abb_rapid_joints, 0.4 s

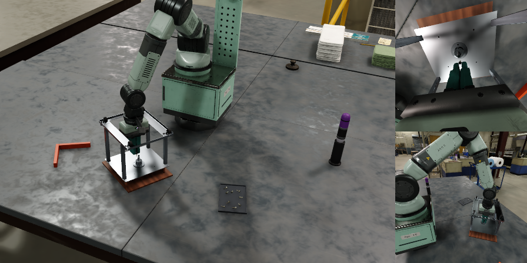R joints -12 50 -21 114 42 24 80, 431 -67 82, 0 0 -100, 85 -52 0, 6. Camera 1627 648 1026, -79 -31 -53, -39 92 4
MoveAbsJ [-11.8,49.6,-20.9,114.2,42.0,23.8,79.9], vmax, fine, tool0;
g_MoveTo 6.2;

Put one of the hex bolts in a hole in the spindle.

MoveAbsJ [-10.8,51.1,-19.4,113.8,43.0,22.2,79.1], vmax, fine, tool0;
g_MoveTo 6.0;
